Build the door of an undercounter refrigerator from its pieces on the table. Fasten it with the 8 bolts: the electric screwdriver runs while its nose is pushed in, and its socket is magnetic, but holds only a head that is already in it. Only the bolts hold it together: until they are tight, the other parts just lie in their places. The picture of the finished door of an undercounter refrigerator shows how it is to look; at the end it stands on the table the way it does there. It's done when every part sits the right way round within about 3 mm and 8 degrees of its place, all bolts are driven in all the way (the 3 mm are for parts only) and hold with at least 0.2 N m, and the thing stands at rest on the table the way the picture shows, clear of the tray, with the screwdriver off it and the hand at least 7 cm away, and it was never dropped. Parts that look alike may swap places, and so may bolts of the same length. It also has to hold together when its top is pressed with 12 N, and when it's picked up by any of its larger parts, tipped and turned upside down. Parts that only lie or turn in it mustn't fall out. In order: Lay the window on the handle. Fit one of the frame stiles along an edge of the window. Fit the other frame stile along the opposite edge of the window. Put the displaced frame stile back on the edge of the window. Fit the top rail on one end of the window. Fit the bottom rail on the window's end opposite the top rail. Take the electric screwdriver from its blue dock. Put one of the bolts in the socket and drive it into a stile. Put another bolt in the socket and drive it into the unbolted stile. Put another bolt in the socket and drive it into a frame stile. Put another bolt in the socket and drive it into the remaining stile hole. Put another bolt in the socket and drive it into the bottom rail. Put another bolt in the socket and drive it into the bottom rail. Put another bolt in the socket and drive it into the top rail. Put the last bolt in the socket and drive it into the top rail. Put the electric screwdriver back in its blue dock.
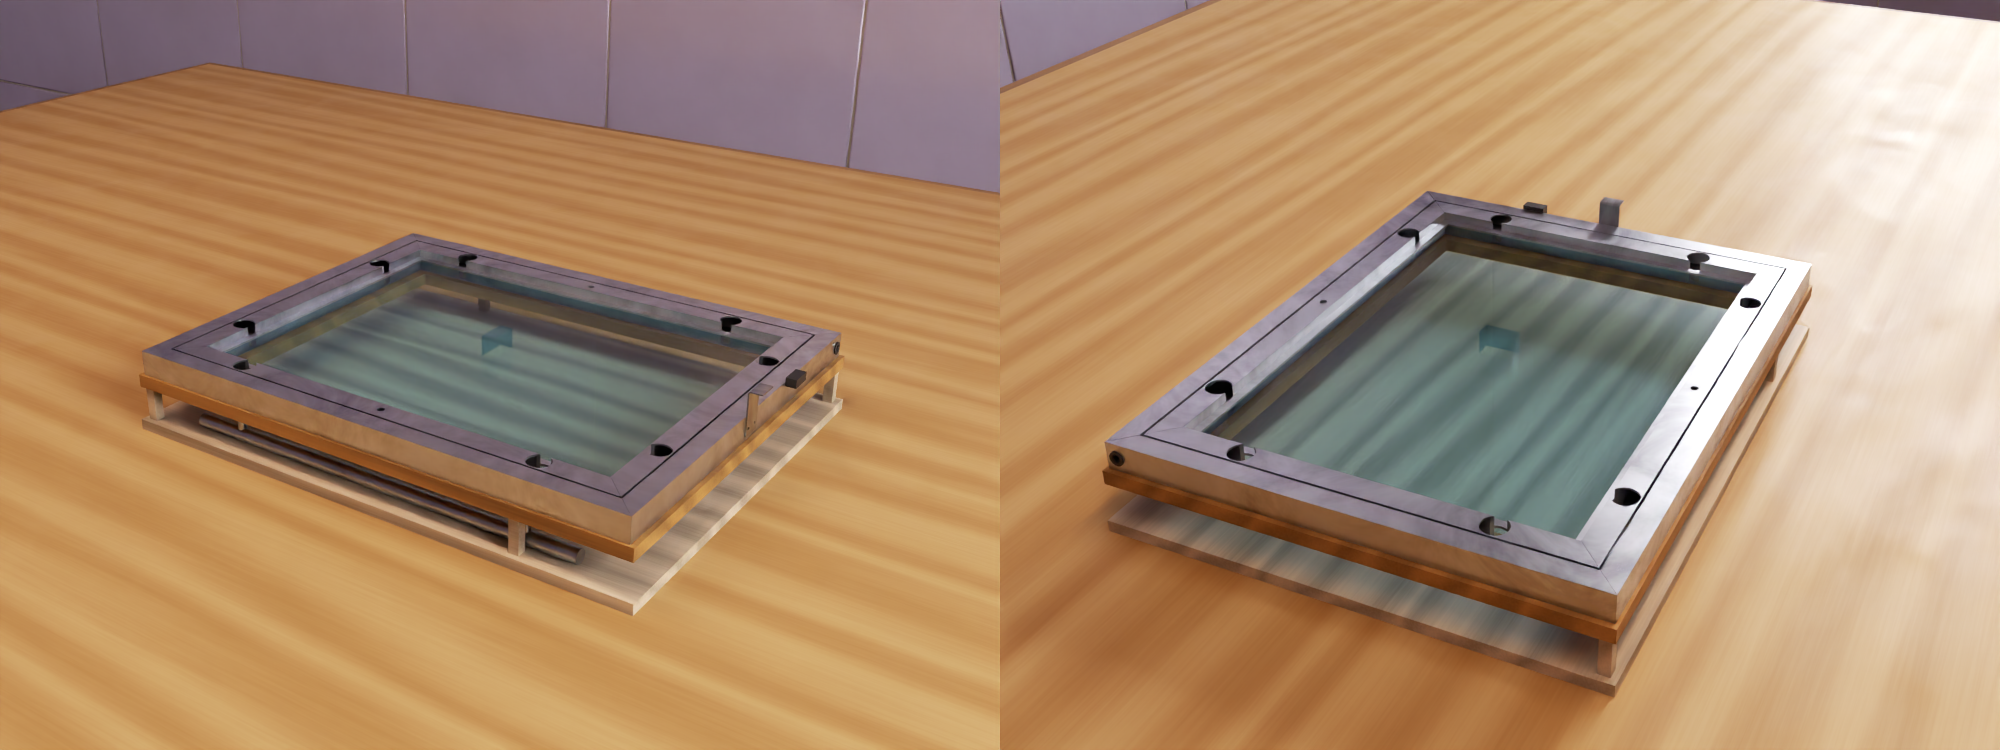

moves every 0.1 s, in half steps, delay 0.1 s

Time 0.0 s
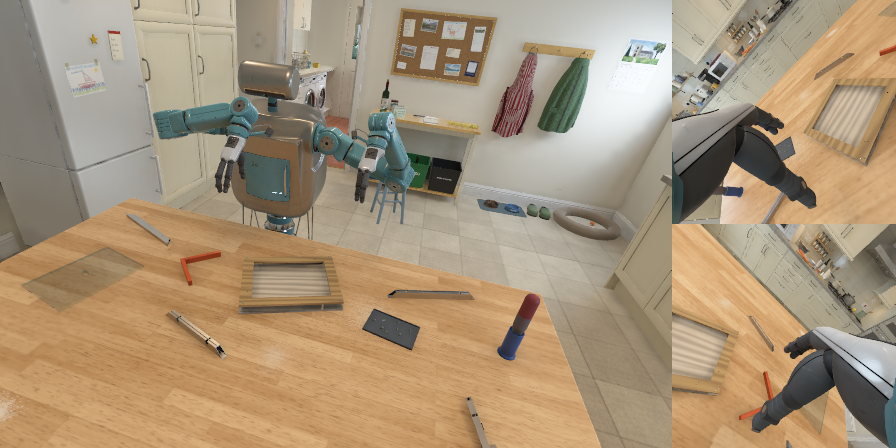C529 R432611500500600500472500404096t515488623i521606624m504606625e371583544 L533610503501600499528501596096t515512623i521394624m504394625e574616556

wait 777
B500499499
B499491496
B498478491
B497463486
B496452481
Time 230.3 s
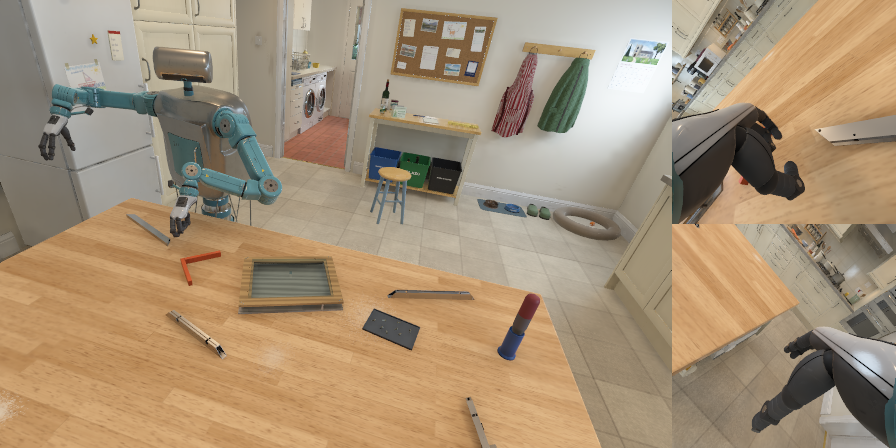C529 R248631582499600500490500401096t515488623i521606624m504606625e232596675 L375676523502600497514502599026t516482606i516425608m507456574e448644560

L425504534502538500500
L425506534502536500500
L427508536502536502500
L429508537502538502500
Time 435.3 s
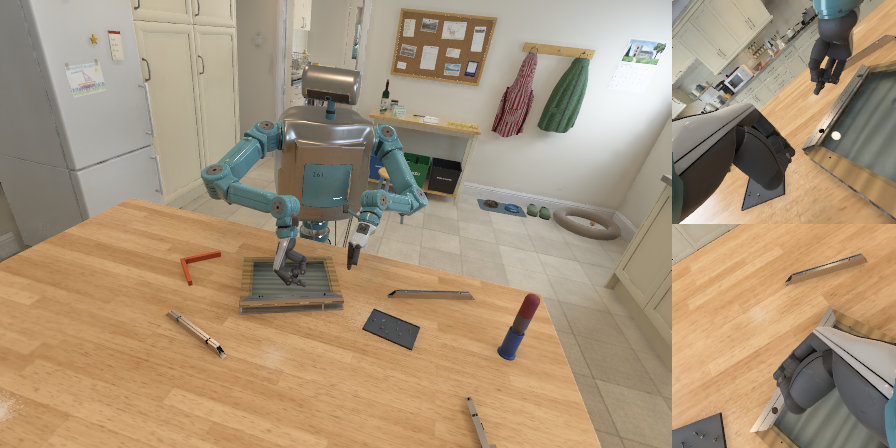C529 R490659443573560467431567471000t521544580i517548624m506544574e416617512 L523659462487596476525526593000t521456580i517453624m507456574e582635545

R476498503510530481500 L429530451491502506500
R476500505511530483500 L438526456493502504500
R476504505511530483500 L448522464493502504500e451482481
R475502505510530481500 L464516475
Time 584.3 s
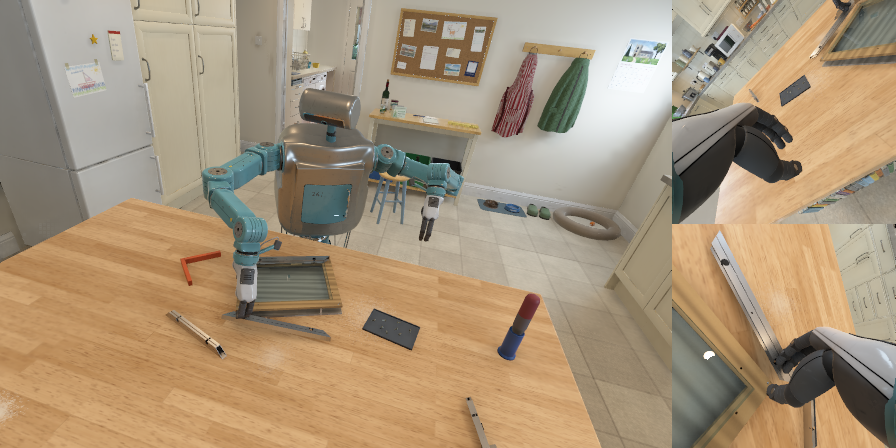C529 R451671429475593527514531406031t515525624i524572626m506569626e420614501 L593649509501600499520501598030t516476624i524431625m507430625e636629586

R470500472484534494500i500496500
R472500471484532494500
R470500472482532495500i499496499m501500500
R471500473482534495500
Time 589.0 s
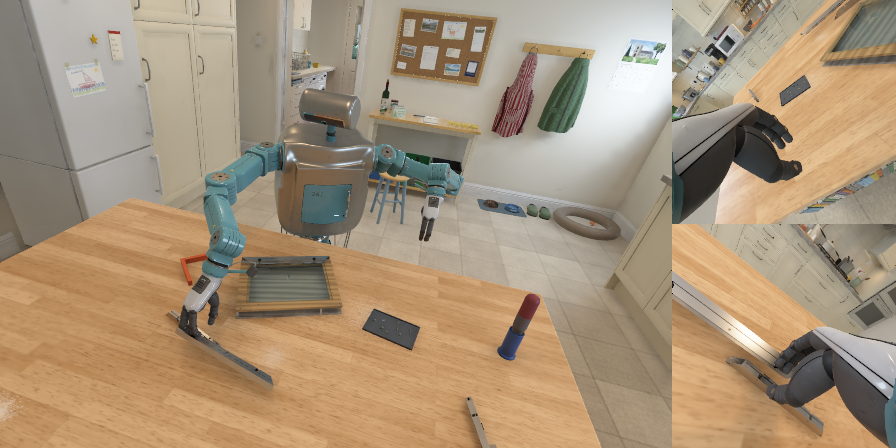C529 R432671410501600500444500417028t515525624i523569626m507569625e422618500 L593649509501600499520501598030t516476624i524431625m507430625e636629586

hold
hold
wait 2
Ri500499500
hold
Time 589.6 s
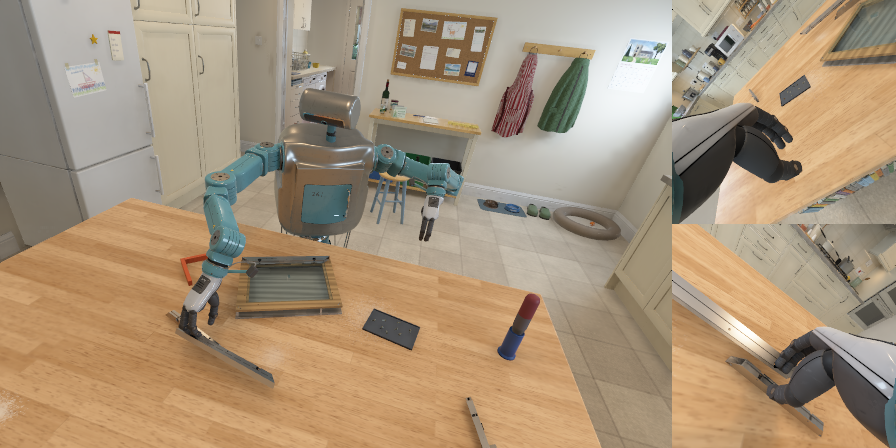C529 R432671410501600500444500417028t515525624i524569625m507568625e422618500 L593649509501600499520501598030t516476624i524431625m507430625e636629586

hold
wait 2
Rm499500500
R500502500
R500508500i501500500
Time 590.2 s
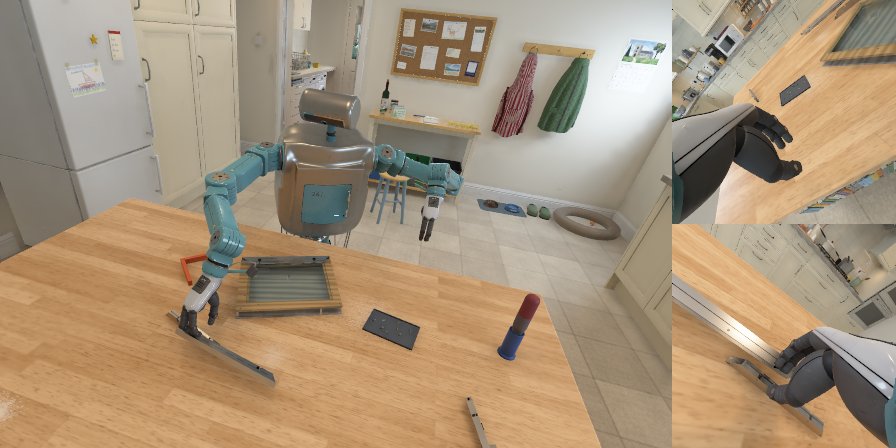C529 R432671410501600500444500417028t515525624i524568625m506568625e422618500 L593649509501600499520501598030t516476624i524431625m507430625e636629586

R498518501e504500498
R498526501501502502500
R498528501
R498532501
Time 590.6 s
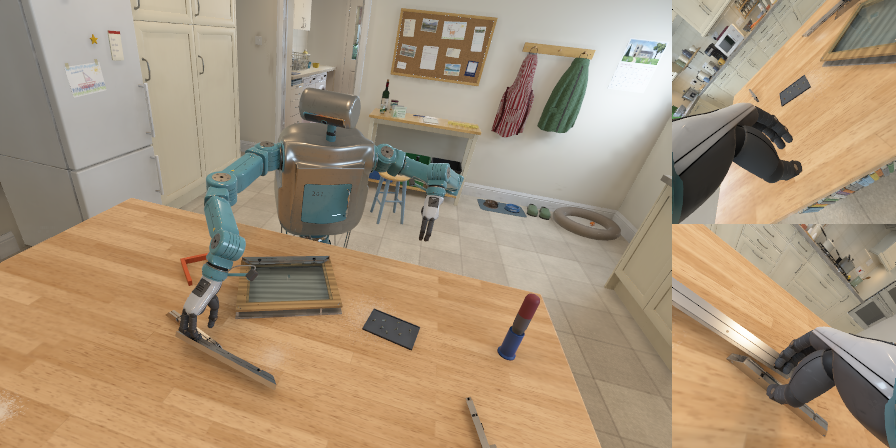C529 R432675410500600500443500418028t515525624i524568625m506568625e424619500 L593649509501600499520501598030t516476624i524431625m507430625e636629586

R498526501m500501501
R500520500
R500510500
R500508500
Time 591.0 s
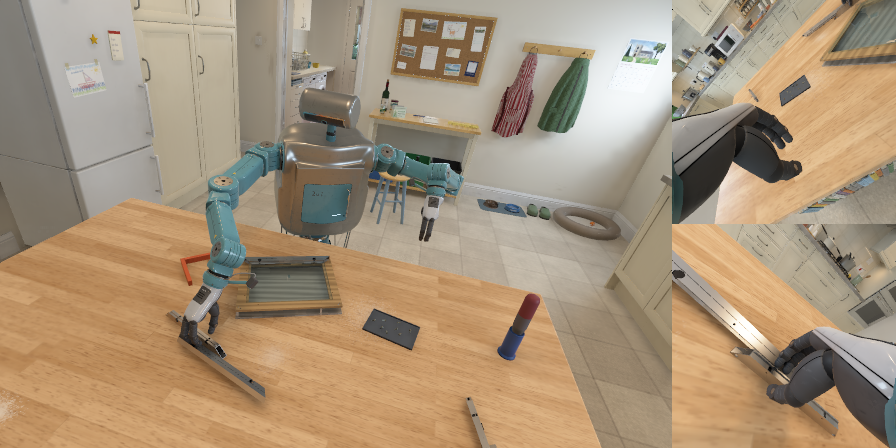C529 R431680410500600500443500418027t515525624i524568625m506567625e424621500 L593649509501600499520501598030t516476624i524431625m507430625e636629586

R500508500i500501500
Ri500501501m500502502
Rt500502500i500497500m500502501
Rt500504500i500495500
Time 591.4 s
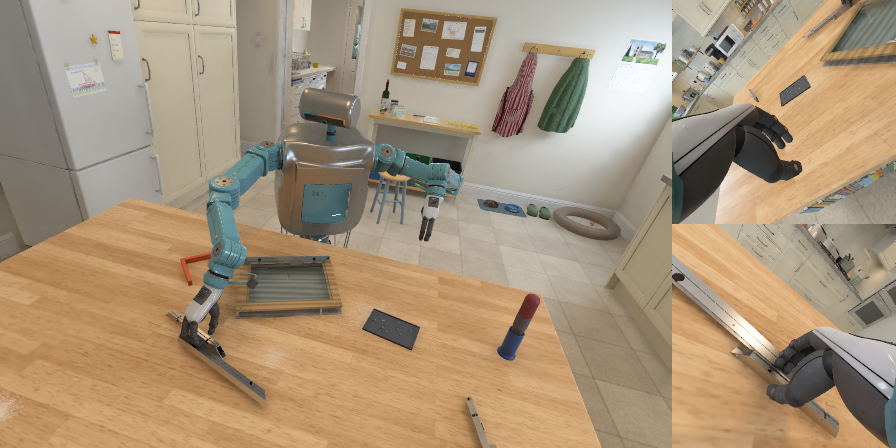C529 R432680410499600500443500418027t515525624i524568626m506567624e424621500 L593649509501600499520501598030t516476624i524431625m507430625e636629586

Ri500493500
Rt500504500
Rt500503500i499492499
Rt500503500i499490499
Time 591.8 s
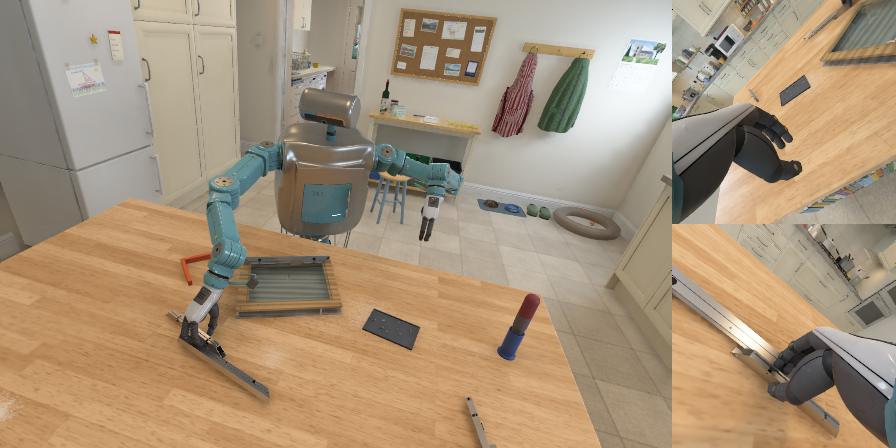C529 R431680410499600500443500418020t515530624i525564627m506566624e424621500 L593649509501600499520501598030t516476624i524431625m507430625e636629586

Rt500503500
Rt500503500i499490498
R501506502t500503500i499488498
Rt500501499i499492497m500502501
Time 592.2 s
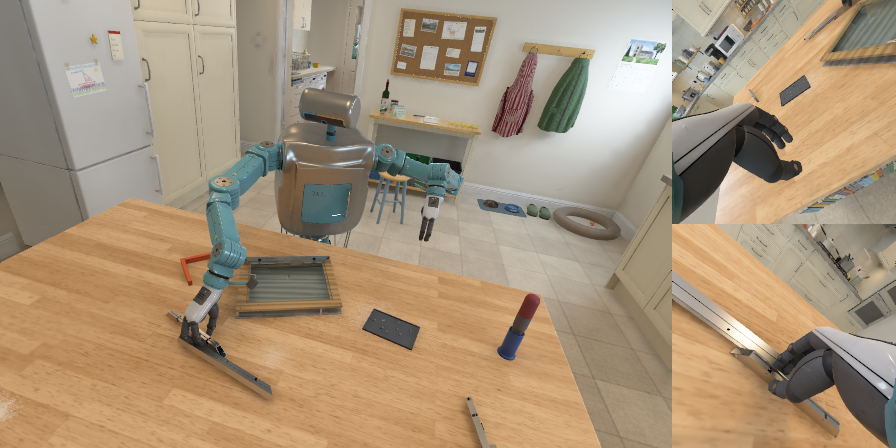C529 R431680409499600500443499418016t515533624i525561627m506565624e424621500 L593649509501600499520501598030t516476624i524431625m507430625e636629586

Rt500507498i498490497m500499501
Rt501514495i497487495m499496499
Rt502517494i497487495m499495499
hold
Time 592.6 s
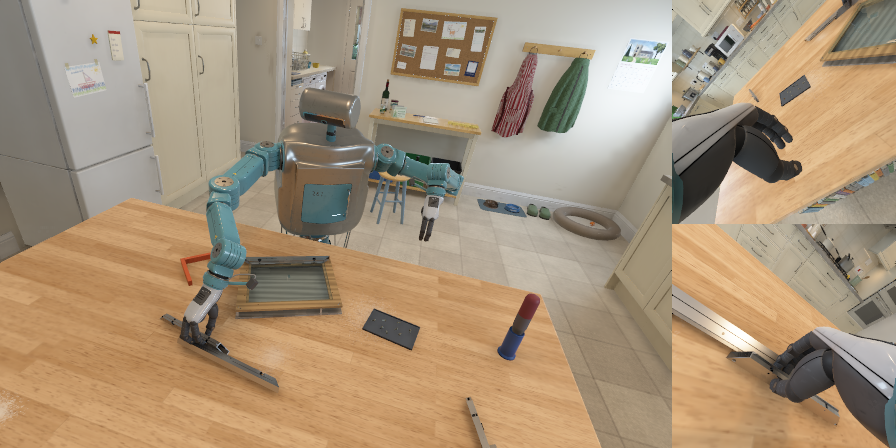C529 R431680409499600500443499418010t515536623i524558626m506564623e424621500 L593649509501600499520501598030t516476624i524431625m507430625e636629586

Rt502514495
hold
hold
Rt503513495
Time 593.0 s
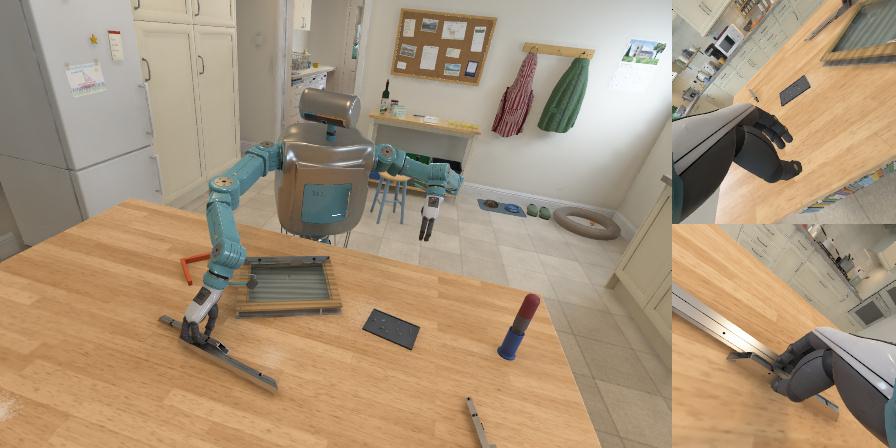C529 R431680409499600500443499418009t514536623i524558626m506563623e424621500 L593649509501600499520501598030t516476624i524431625m507430625e636629586

hold
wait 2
R501502502
R501498502
R503488503
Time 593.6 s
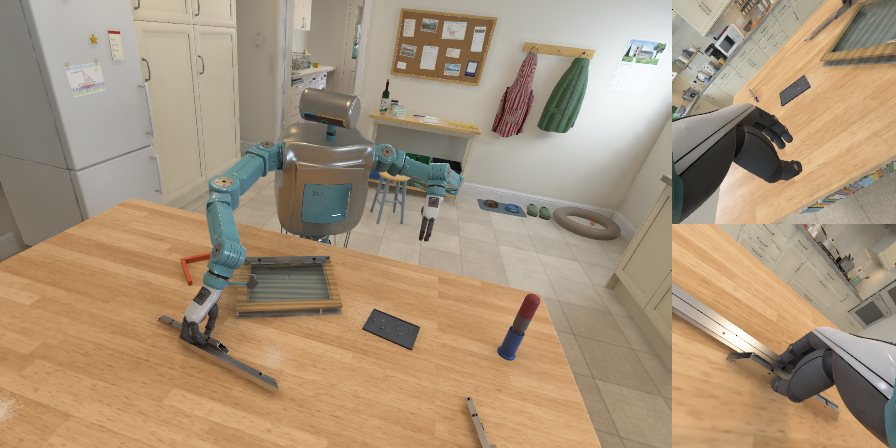C529 R431680410499600500443500418009t514536623i524558626m506563623e424621500 L593649509501600499520501598030t516476624i524431625m507430625e636629586

R503478501
R500470500t503514495
R500468500
R500472500
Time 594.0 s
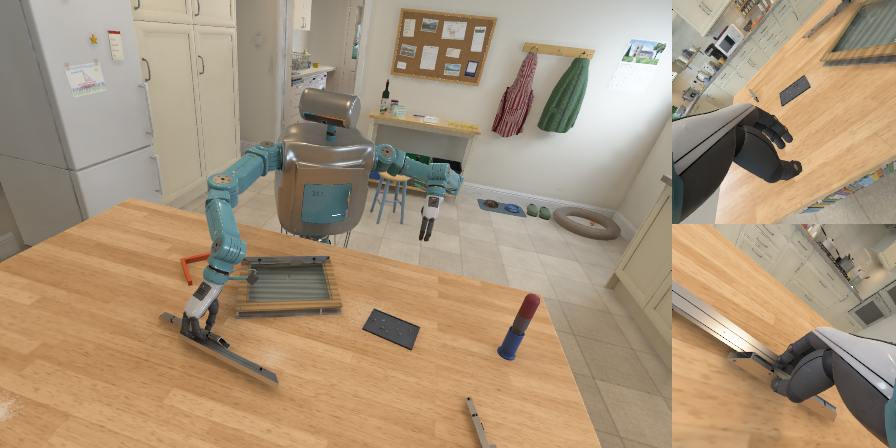C529 R432675410500600500443500418009t514536623i524557626m506562623e423619500 L593649509501600499520501598030t516476624i524431625m507430625e636629586

R500480500
hold
hold
hold
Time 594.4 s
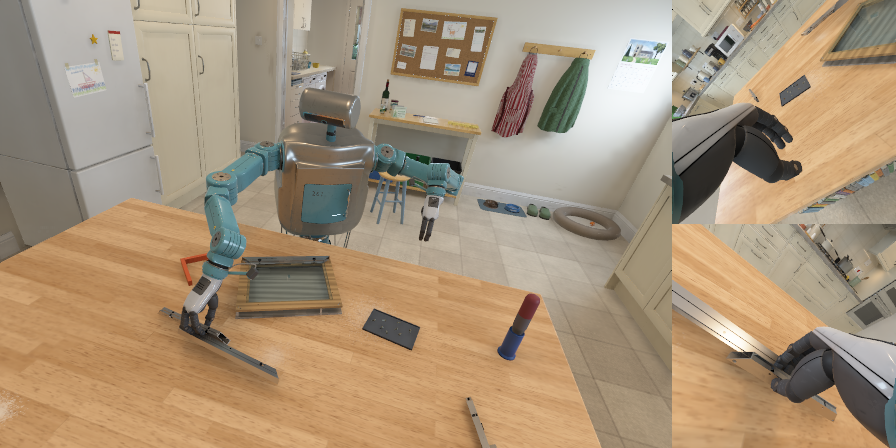C529 R432672410500600500443500418009t514536623i524557626m506562623e423617500 L593649509501600499520501598030t516476624i524431625m507430625e636629586

hold
R500498500
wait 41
Rm500496499
hold
hold
Rt504514495
Rm500496498
hold
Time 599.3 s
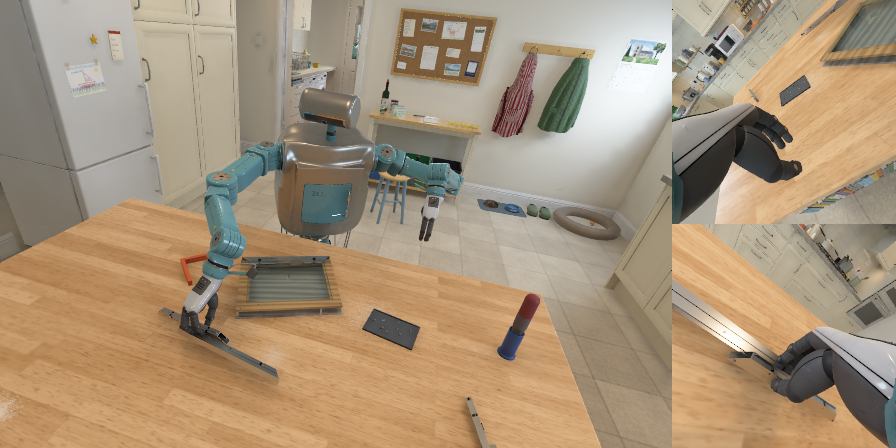C529 R432672410500600500443500418009t515536623i524557626m506562623e423617500 L593649509501600499520501598030t516476624i524431625m507430625e636629586

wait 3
Rt503514495
hold
hold
Rm500497499
hold
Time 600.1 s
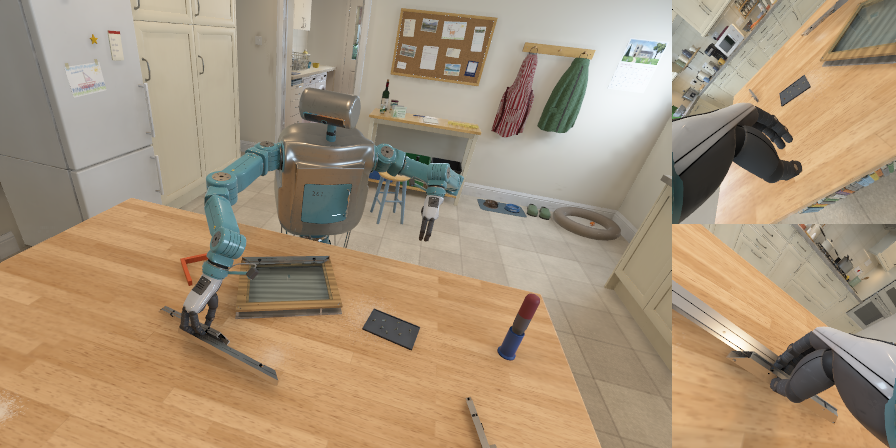C529 R432672410500600500443500418009t515535623i524557626m506562623e423617500 L593649509501600499520501598030t516476624i524431625m507430625e636629586

hold
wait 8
Rt502514495
hold
hold
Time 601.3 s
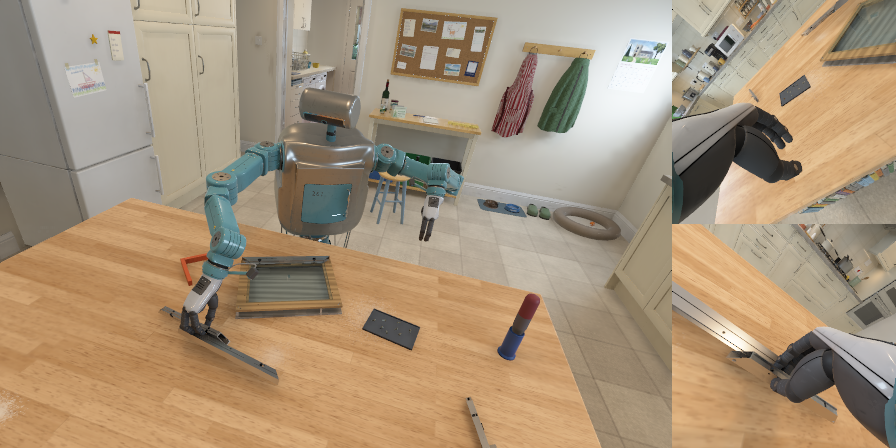C529 R432672410500600500443500418009t515536623i524557626m507562623e423617500 L593649509501600499520501598030t516476624i524431625m507430625e636629586

Rt503514495
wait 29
Ri498489496
hold
hold
hold
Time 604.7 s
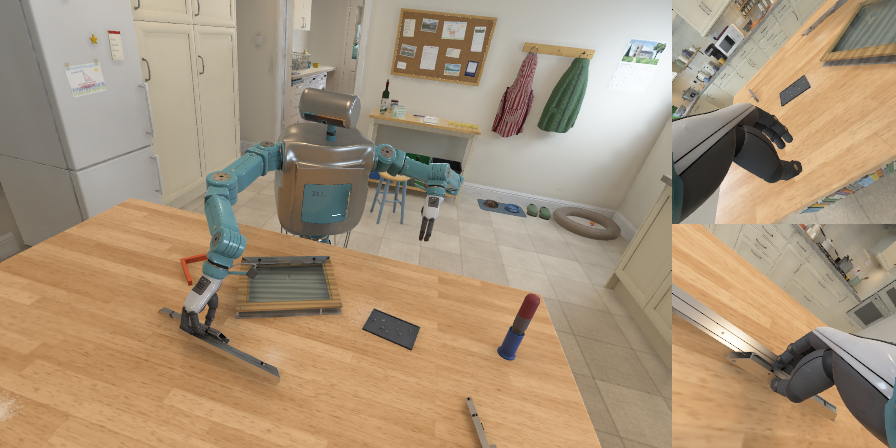C529 R432672410500600500443500418009t515535623i525557626m507562623e423617500 L593649509501600499520501598030t516476624i524431625m507430625e636629586

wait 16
Rt504515495
hold
hold
hold
hold
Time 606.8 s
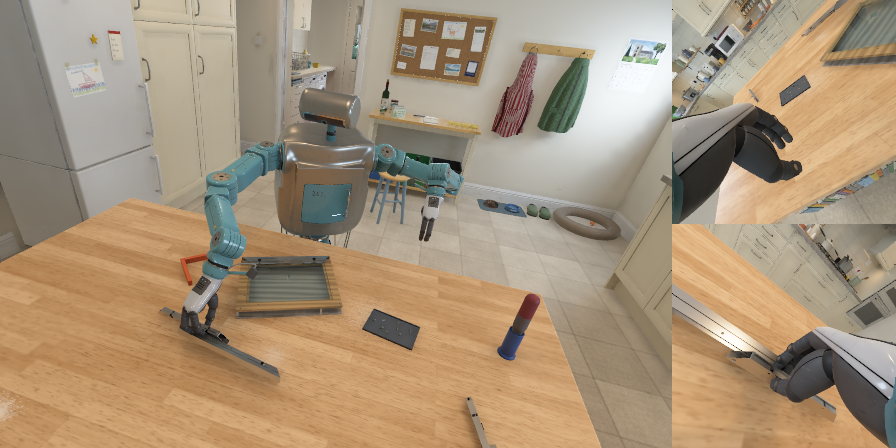C529 R432672410500600500443500418009t515535623i525557626m507562623e423617500 L593649509501600499520501598030t516476624i524431625m507430625e636629586

hold
hold
hold
hold
hold
Rt503515495
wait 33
Rt503515494
hold
hold
hold
hold
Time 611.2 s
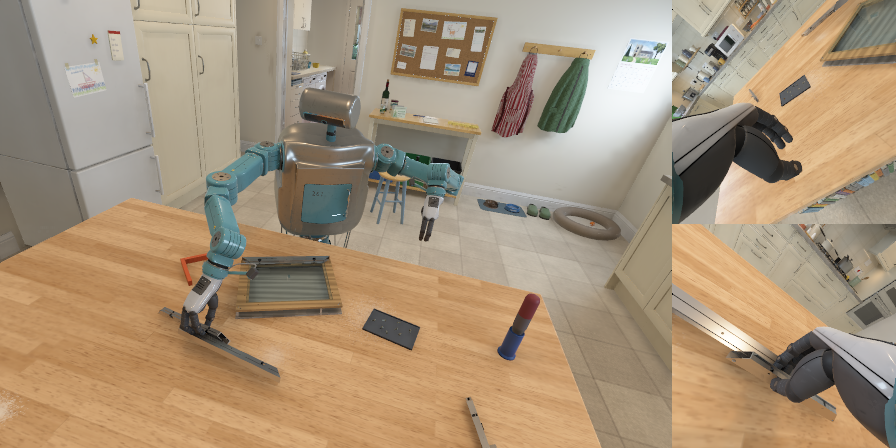C529 R432672410500600500443500418009t515536623i525557626m507562623e423617500 L593649509501600499520501598030t516476624i524431625m507430625e636629586

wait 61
Rt504515495
hold
hold
hold
Ri497490496
hold
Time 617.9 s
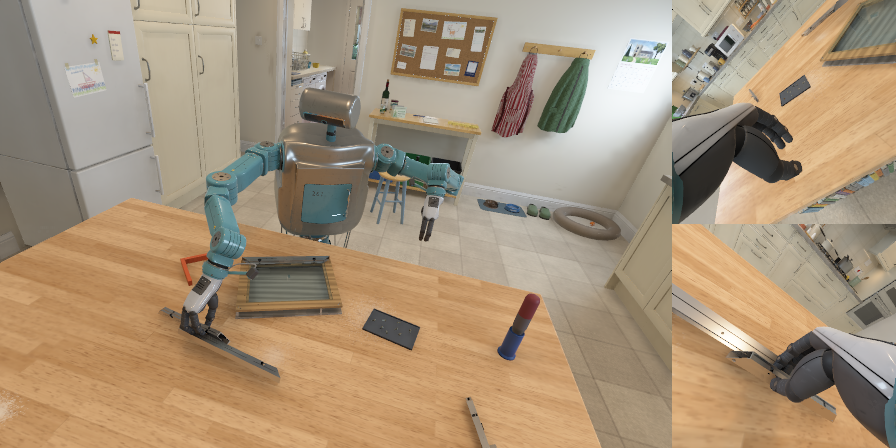C529 R432672410500600500443500418009t515535623i525557626m507562623e423617500 L593649509501600499520501598030t516476624i524431625m507430625e636629586

hold
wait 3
Rt503515494
hold
hold
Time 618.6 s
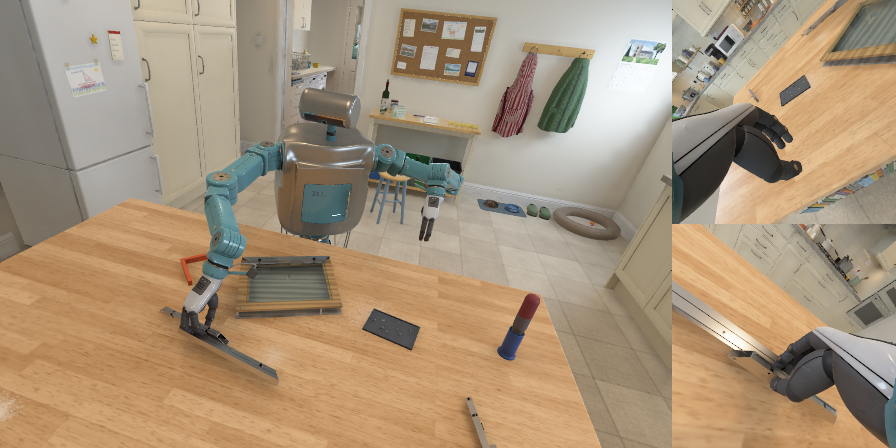C529 R432672410500600500443500418009t515536623i524558626m507562623e423617500 L593649509501600499520501598030t516476624i524431625m507430625e636629586

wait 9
Rt502514495
hold
hold
hold
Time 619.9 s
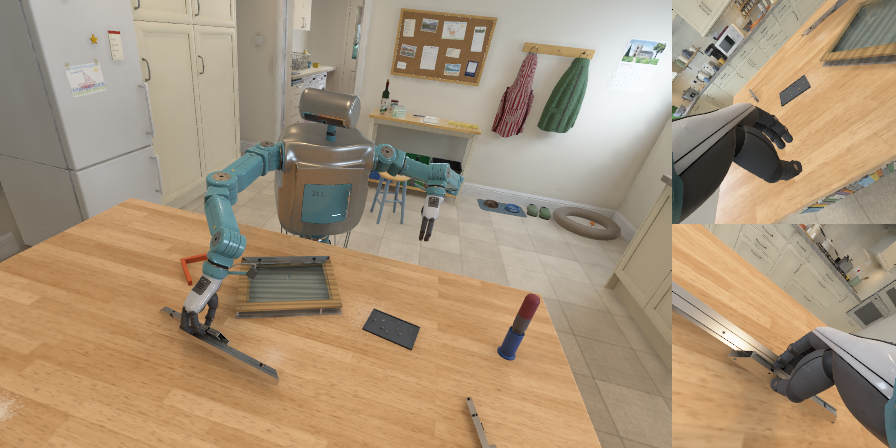C529 R432672410500600500443500418009t515536623i524558626m507562623e423617500 L593649509501600499520501598030t516476624i524431625m507430625e636629586

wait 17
Ri498490497
hold
hold
Rm499496498
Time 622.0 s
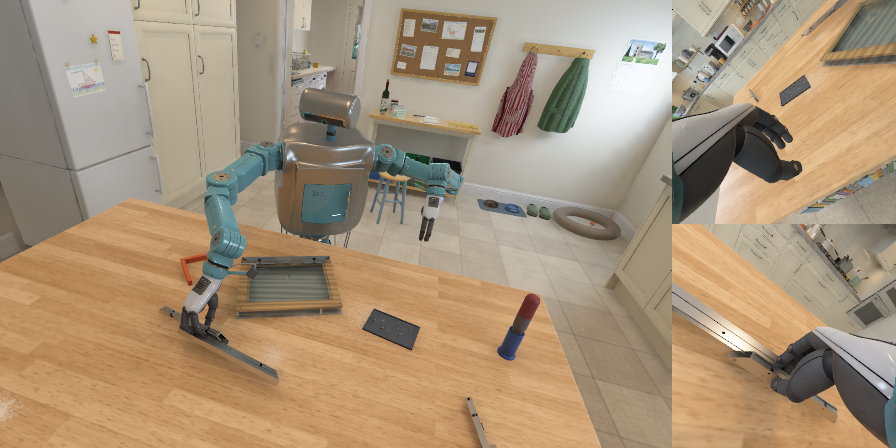C529 R432672410500600500443500418009t515536623i524558626m507562623e423617500 L593649509501600499520501598030t516476624i524431625m507430625e636629586

hold
hold
hold
hold
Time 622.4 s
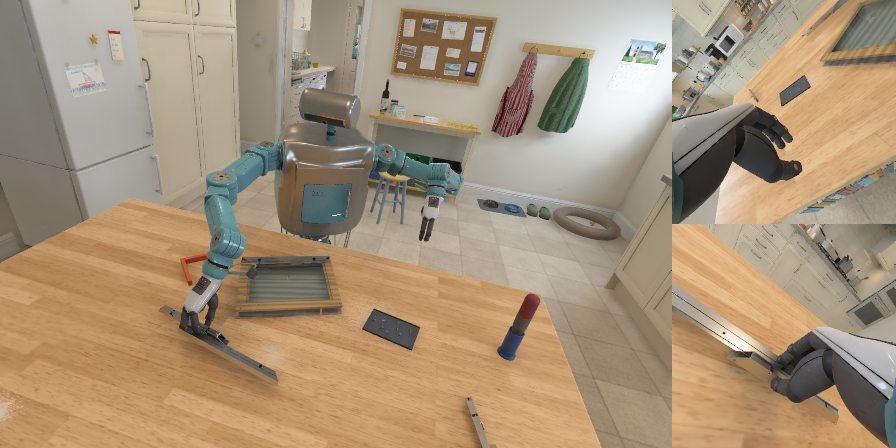C529 R432672410500600500443500418009t515536623i524558626m506562622e423617500 L593649509501600499520501598030t516476624i524431625m507430625e636629586

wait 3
Ri498489496
hold
Rm500497499
hold
Ri498490496
hold
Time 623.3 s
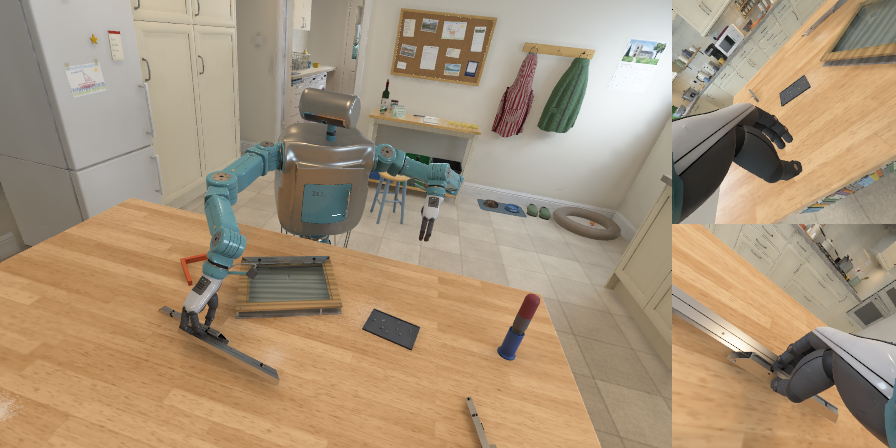C529 R432672410500600500443500418009t515536623i524557626m506562623e423617500 L593649509501600499520501598030t516476624i524431625m507430625e636629586

hold
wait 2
R500500500
R499504498
R497508499
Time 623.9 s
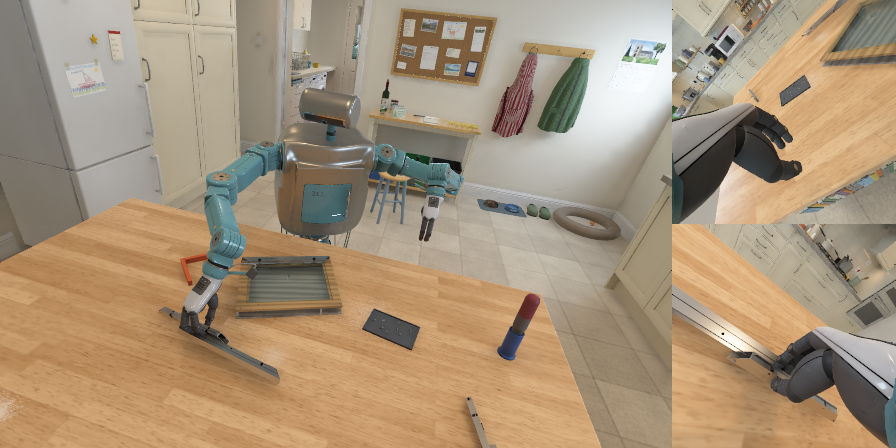C529 R432673410500600500443500418009t515536623i524557626m506562623e423618500 L593649509501600499520501598030t516476624i524431625m507430625e636629586

R493510505
R488512512
R482510519
R475508524
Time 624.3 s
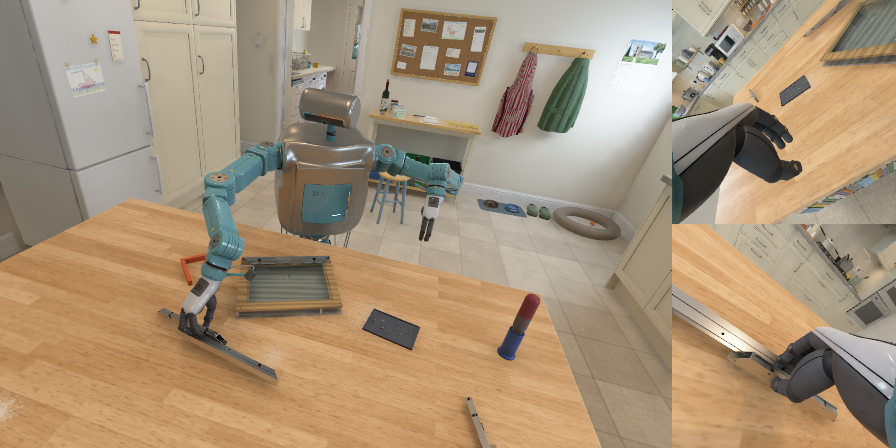C529 R429675412500600500443500418009t515536623i524557626m506562623e419619501 L593649509501600499520501598030t516476624i524431625m507430625e636629586

R468502531
R463500536
R463500536e445490528
R465500535
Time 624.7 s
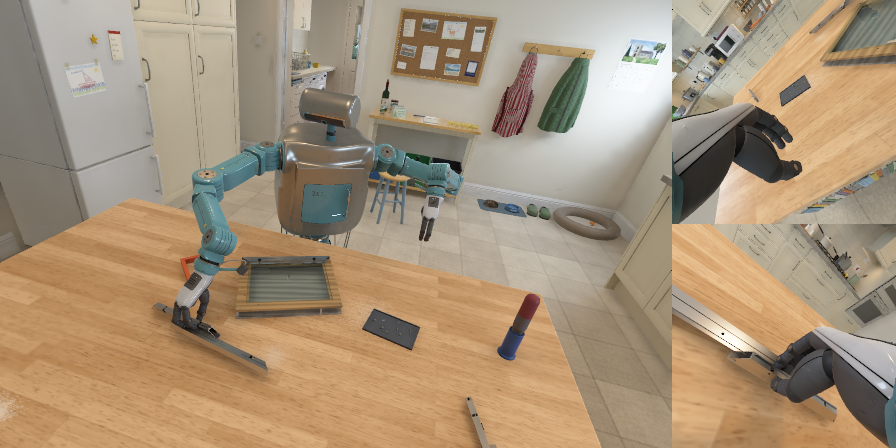C529 R422675419500600500443500418009t515536623i524557626m506562623e408618507 L593649509501600499520501598030t516476624i524431625m507430625e636629586

R467498534t503515495
R466498532
R471502528
R478506520
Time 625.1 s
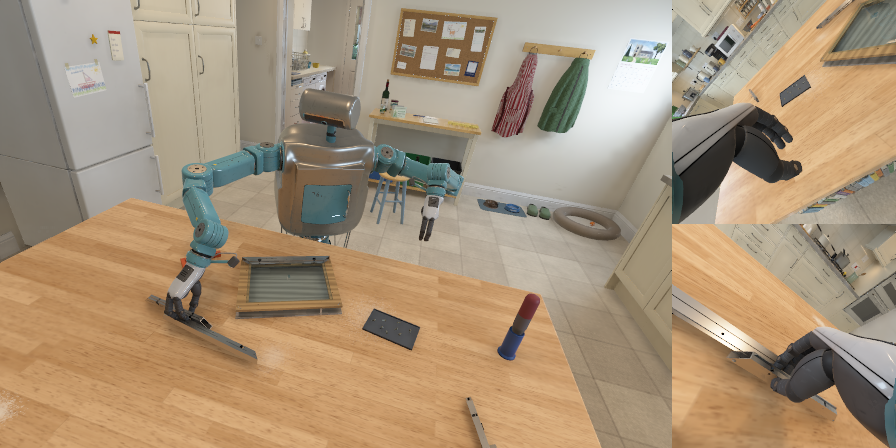C529 R415676425500600500443500418009t515536623i524557626m506562623e399617513 L593649509501600499520501598030t516476624i524431625m507430625e637629586

R487508510
R493510505
R496510502
R498508501
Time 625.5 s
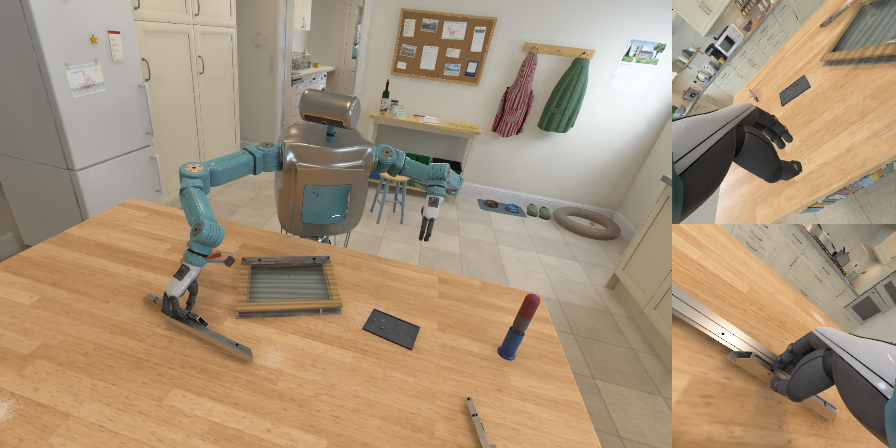C529 R413678427500600500443500418009t515536623i524557626m506562623e397618514 L593649509501600499520501598030t516476624i524431625m507430625e637629586

R500504500
R502502499
hold
hold
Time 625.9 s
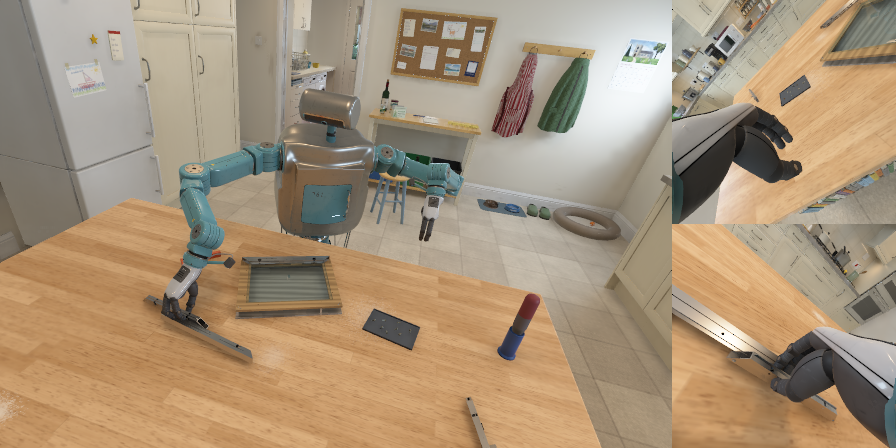C529 R413678427500600500443500418009t515536623i524557626m506562623e398618514 L593649509501600499520501598030t516476624i524431625m507430625e637629586

R500500500
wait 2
Rt502512496i498492497
Rt501505499i499497499m500499500
Rt500499500i500501500m500501500
Rt500499500i500501500
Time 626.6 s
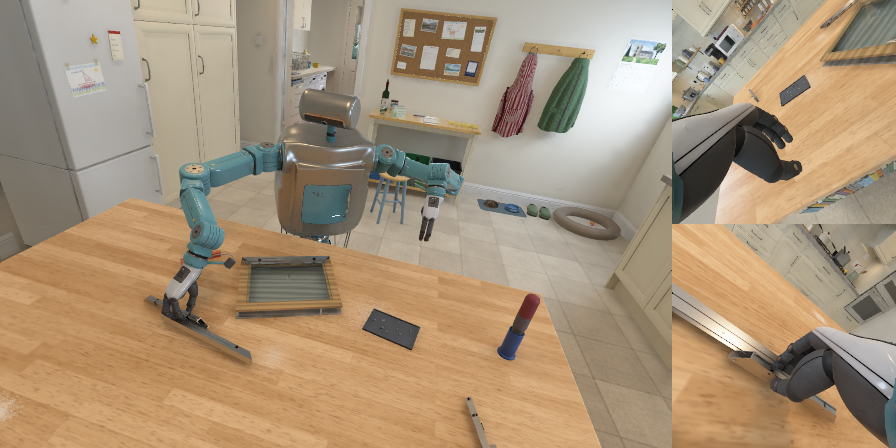C529 R413678427500600500443500418011t515535624i524558626m506563623e398618514 L593649509501600499520501598030t516476624i524431625m507430625e637629586

Rt500498500i500502500m500502500
Rt500498500i500502500m500503500
Rt500497500i500504500m500504501
Rm500504501
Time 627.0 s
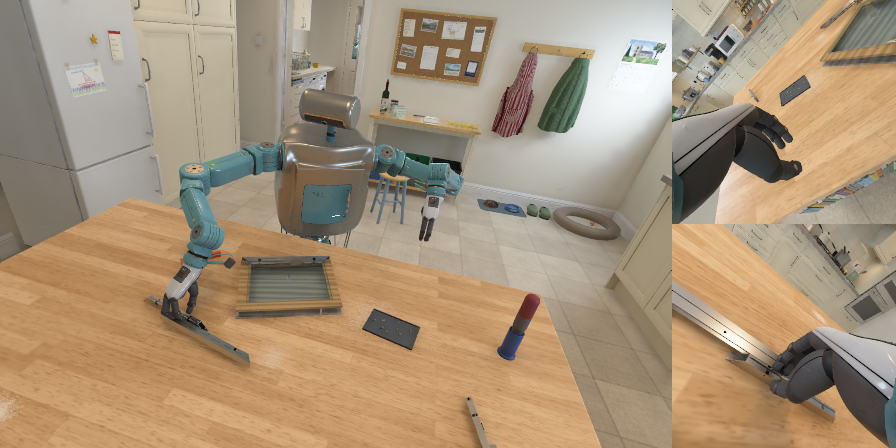C529 R413678427500600500443500418017t514532624i524562626m506566623e398618514 L593649509501600499520501598030t516476624i524431625m507430625e637629586

Rm500504501
Ri500501499m500503500
Rt500498500i500502499m500503500
Rt501493501i500511499m500510502
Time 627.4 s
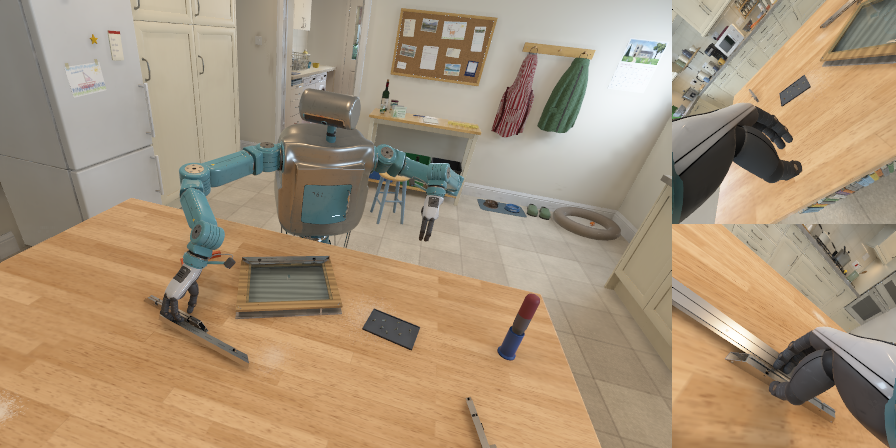C529 R413678427500600500443500418021t514531623i524564625m506568623e398618514 L593649509501600499520501598030t516476624i524431625m507430625e637629586

Rt501493501i499511499m500512503
Rt501494501i499510499m500512503
Rt500495500i499506499m500510502
Rt500492500i498508499m500513501
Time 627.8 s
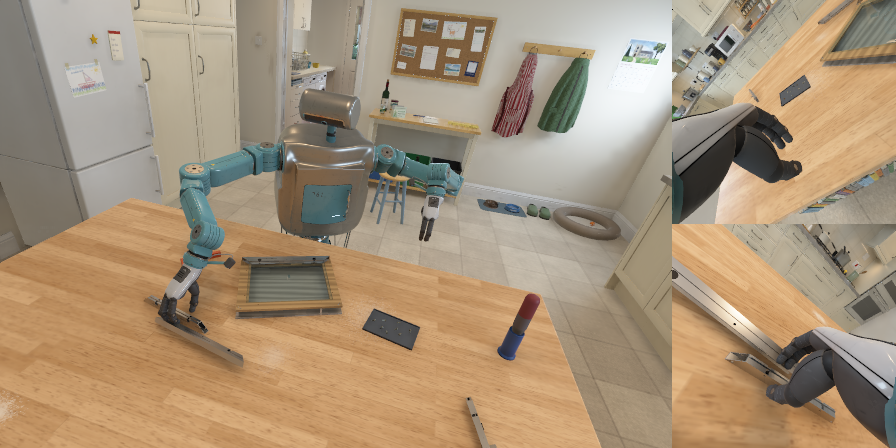C529 R413678427500600500443500418042t515523624i524578625m506581625e398618514 L593649509501600499520501598030t516476624i524431625m507430625e637629586

Rm500512500
hold
Rt500494500i499502500m501510500
Rt500493500i499503500m501511500
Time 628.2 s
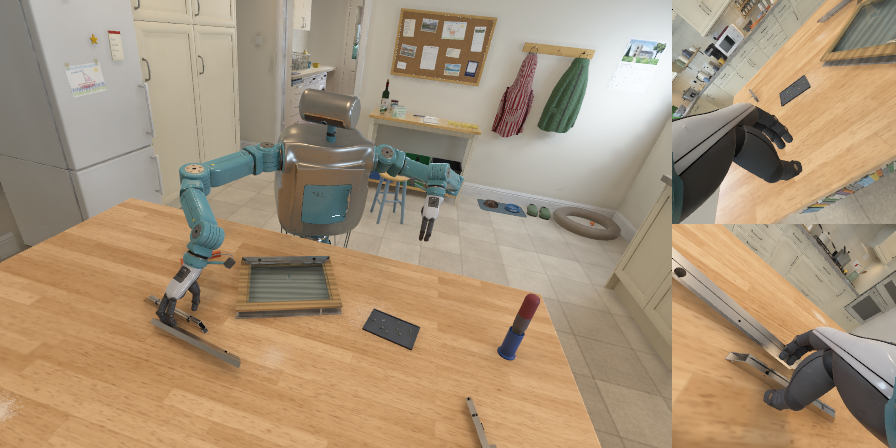C529 R413678427500600501443500418056t515516624i524586624m506589624e398618514 L593649509501600499520501598030t516476624i524431625m507430625e637629586

R502498499
Ri499499500m501508501
Rt500495500i498500501m501510501
Rt500493500i498501501m501512501
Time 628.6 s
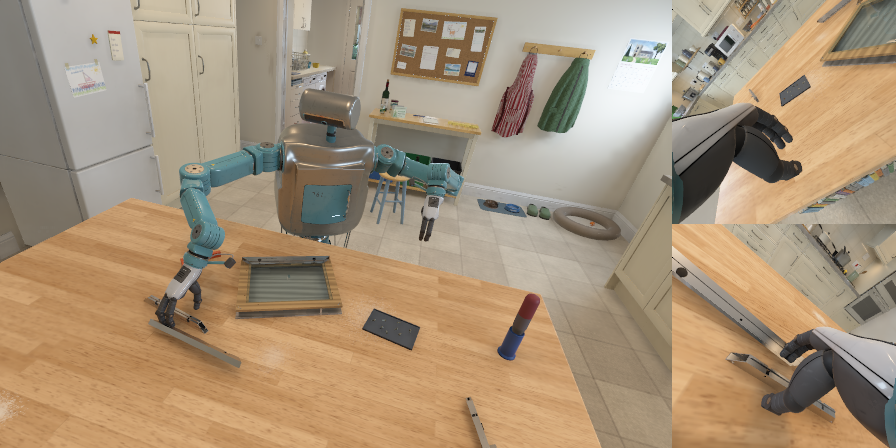C529 R414678427500600501443500418068t515510624i524592624m507595625e398618514 L593649509501600499520501598030t516476624i524431625m507430625e637629586

Rt500494500
R498500501i501499501m500504500
Rm499500500
Rm499497500
